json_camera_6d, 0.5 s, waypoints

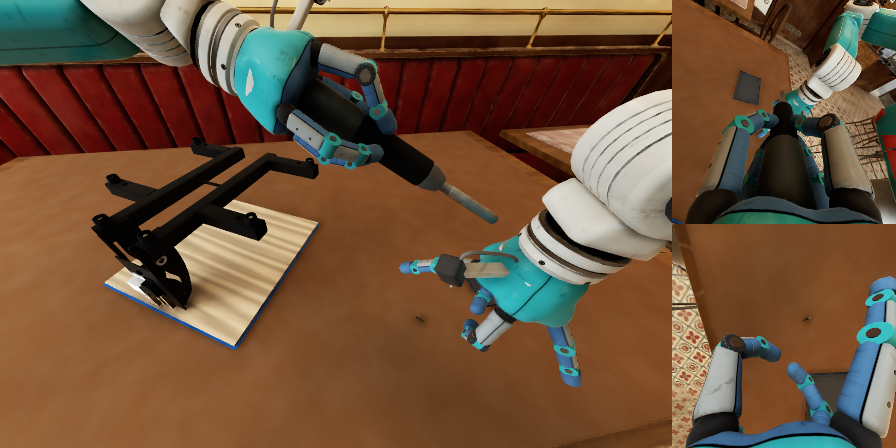R 168 118 277, -14 72 68, 62 -47 62, 14, tips 0 -14 111, 96 0 108, 0 14 111, -96 0 108. L 36 -80 214, 87 46 16, 40 -48 -78, 22, tips 0 17 122, 17 0 123, 0 -18 122, -18 0 123. Base. Head 12 42. Camera 1124, 0 -74 -67
{"right": {"position": [0.168, 0.118, 0.277], "rotation": [-0.768, -0.513, 0.382, 0.625, -0.472, 0.622], "gripper": 0.014, "thumb": [0.000, -0.014, 0.111], "index": [0.096, 0.000, 0.108], "middle": [0.000, 0.014, 0.111], "ring": [-0.096, 0.000, 0.108]}, "left": {"position": [0.036, -0.080, 0.214], "rotation": [0.277, -0.746, 0.605, 0.399, -0.484, -0.779], "gripper": 0.022, "thumb": [0.000, 0.017, 0.122], "index": [0.017, 0.000, 0.123], "middle": [0.000, -0.018, 0.122], "ring": [-0.018, 0.000, 0.123]}, "base": [0.000, 0.000, 0.000], "head": [0.211, 0.733]}

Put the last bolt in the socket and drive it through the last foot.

{"right": {"position": [0.153, 0.131, 0.327], "rotation": [-0.706, -0.471, 0.529, 0.708, -0.472, 0.525], "gripper": 0.015, "thumb": [0.000, -0.014, 0.111], "index": [0.096, 0.000, 0.108], "middle": [0.000, 0.014, 0.111], "ring": [-0.096, 0.000, 0.108]}, "left": {"position": [0.036, -0.081, 0.214], "rotation": [0.277, -0.746, 0.605, 0.397, -0.485, -0.779], "gripper": 0.007, "thumb": [0.001, -0.009, 0.106], "index": [-0.025, -0.006, 0.086], "middle": [0.003, 0.022, 0.089], "ring": [0.021, -0.007, 0.090]}, "base": [0.000, 0.000, 0.000], "head": [0.213, 0.732]}
